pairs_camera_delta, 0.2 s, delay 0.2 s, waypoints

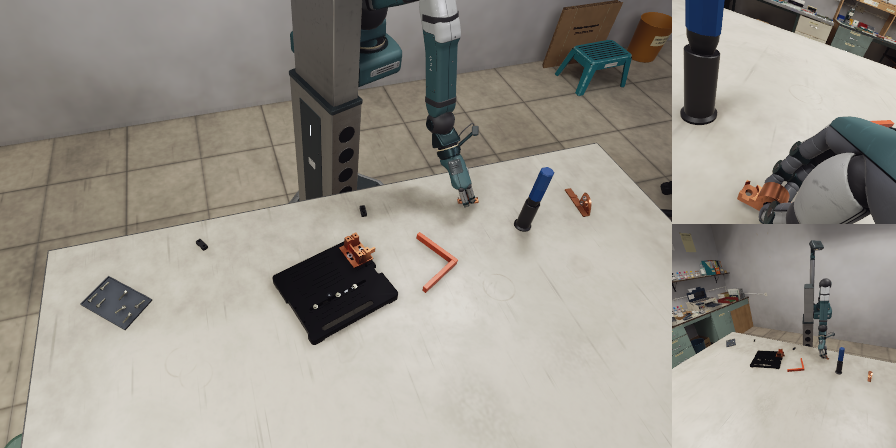R 382 -78 1394, 38 59 71, 2 76 -65, 10, tips 15 35 124, 24 60 125, 6 61 125. Base. Camera 1047, 0 -65 -76

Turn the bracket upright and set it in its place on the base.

position x=+0 y=+9 z=+11 rotation rx=+0.5 ry=-0.1 rz=-0.1 grip=-10 thumb thumb_x=+1 thumb_y=+11 thumb_z=-3 index index_x=-1 index_y=-6 index_z=-2 middle middle_x=+0 middle_y=-5 middle_z=-2 | base forward=+0 left=+0 turn_left=+0.0
